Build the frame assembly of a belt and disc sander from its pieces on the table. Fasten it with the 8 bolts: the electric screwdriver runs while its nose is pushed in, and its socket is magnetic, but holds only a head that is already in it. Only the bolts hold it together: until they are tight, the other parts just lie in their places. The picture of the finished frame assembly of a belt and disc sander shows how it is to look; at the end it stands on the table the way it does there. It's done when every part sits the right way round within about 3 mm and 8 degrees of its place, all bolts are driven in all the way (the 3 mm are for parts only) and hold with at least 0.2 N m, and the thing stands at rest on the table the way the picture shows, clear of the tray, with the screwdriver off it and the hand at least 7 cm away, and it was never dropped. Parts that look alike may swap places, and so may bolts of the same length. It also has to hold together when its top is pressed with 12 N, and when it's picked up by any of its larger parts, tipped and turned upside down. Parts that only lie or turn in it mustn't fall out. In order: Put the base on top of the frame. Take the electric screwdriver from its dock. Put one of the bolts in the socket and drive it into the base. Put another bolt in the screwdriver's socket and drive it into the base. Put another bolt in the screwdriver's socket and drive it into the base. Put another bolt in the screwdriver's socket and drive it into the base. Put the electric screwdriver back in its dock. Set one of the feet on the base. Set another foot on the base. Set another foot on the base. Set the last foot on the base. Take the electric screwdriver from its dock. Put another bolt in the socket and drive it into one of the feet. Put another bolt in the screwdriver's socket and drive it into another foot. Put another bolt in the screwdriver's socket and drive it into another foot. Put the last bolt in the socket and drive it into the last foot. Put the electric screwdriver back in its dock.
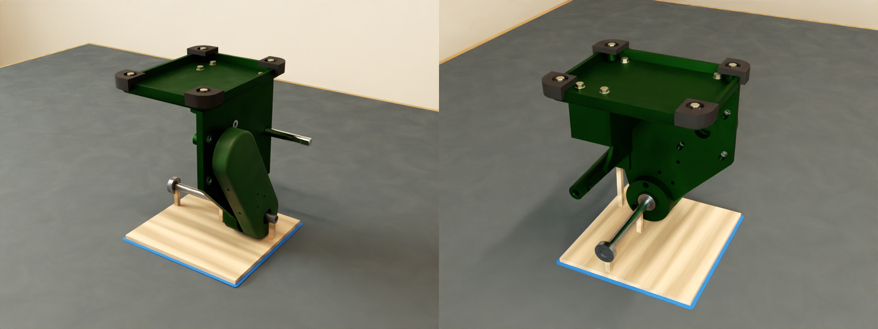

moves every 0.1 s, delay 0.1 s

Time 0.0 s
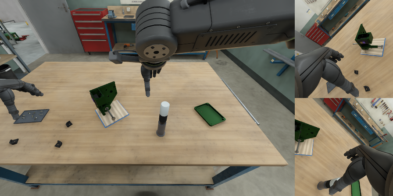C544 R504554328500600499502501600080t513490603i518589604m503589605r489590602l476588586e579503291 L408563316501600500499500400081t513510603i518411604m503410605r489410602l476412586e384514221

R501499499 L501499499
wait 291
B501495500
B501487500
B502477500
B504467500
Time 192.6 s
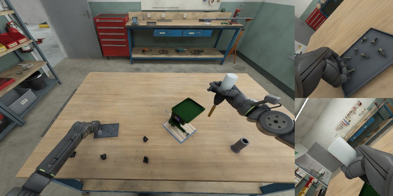C543 R561569337409499541541500591000t515543598i517546604m504538600r490544603l476565592e628564234 L420669349500600500504500400000t515466589i516454590m505463554r491464548l482465544e404616253

R497489496499492512500
R496486495498490515500
R495485494498488518500
R494484494498487519500
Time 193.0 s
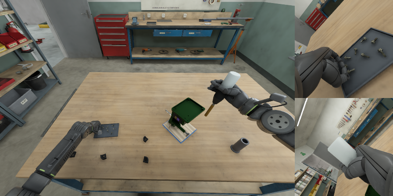C543 R561565336407484532531507595000t515543598i517546604m504538600r490544603l476565592e624581233 L420669349500600500504500400000t515466589i516454590m505463554r491464548l482465544e404616253

R494483493498487520500 L499502499
R493481493498487520500
R494481492498487520500 L499501499
R494482492498486520500
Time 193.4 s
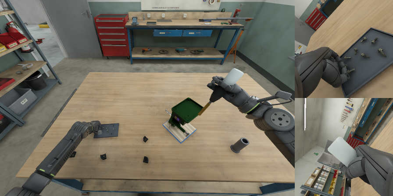C543 R559559333409463518514515598000t515543598i517546604m504538600r490544603l476565592e616596235 L420669349500600500504500400000t515466589i516454590m505463554r491464548l482465544e404616254

R494482492498486520500 L499500499
R494482492498487520500 L499498499t500498499
R493482492498487520500 L499496498
R493482492498487520500 L499493498
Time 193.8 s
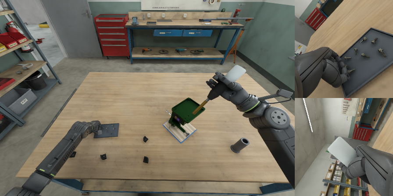C543 R558553331417445507496519598000t515544598i517546604m504538600r490544603l476565592e611603238 L420669349500600500504500400000t515466589i516454590m505463554r491464548l482465544e404616253

R493482491498487520500 L500489497500499499500
R493481491498487520500e475522513 L501487497500498498500
R493482492497487520500 L504486495500496496500
R491484493496488519500 L507486493500495493500
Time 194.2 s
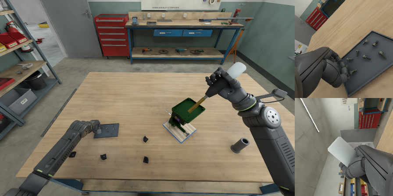C544 R557546328435424497475518595000t515544598i517546604m504538600r490544603l476565592e601612242 L421665348502600500507500400000t515466589i516454590m505463554r491464548l482465544e403615252

R486491494494491517500e477517507 L510488490500492490500
R479500495491494513500 L512490487500491488500
R470511498487497508500 L513492486501489486500
R463521501484501503500 L514493484501488485500
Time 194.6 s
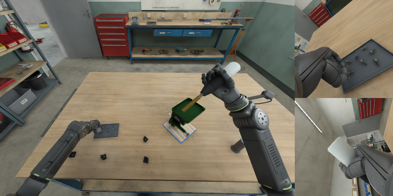C544 R552544327448415498464520591000t515544598i517546604m504538600r490544603l476565592e596616244 L424662345513599501515499401000t515466589i516454590m505463554r491464548l482465544e403616249

R457530503481503499500 L515493484500488485500
R454536503478505496500 L515493484500488485500
R452539504477505494500i499473484m500498499r500498500 L515494484500488485500
R453541504476506494500 L515494483500488485500
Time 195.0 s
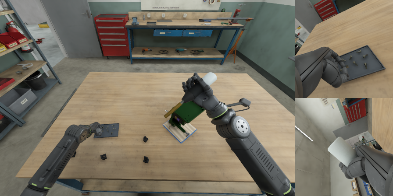C543 R535556330448417521467542585000t515544598i517546604m504538600r489544603l476565592e605608244 L430659340532595505530495405000t515466589i516454590m505463554r491464548l482465544e406619242

R455543505475507494500 L515494484500489485500
R456544506475507493500r501500500 L515494484500491485500
R457542506478506491500r500501500 L516494484500494485500
R458539504483505491500 L516493484500498485500
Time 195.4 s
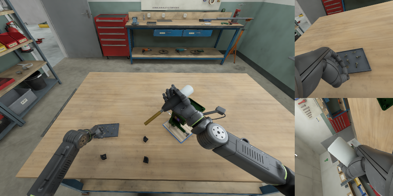C543 R522568333448427543474562574000t515544598i517546604m504538600r490544604l476565592e610600255 L435657335545589509538489408000t515466589i516454590m505463554r491464548l482465544e408621237

R462534502492504490500r500497499l501499500 L516493484499502484500
R466529499500503490500r501496499 L516493485499506484500
R472524498509502490500 L516492486499509484500
R476520496516502490500r500499500l500499500e472531490 L515493485499511485500
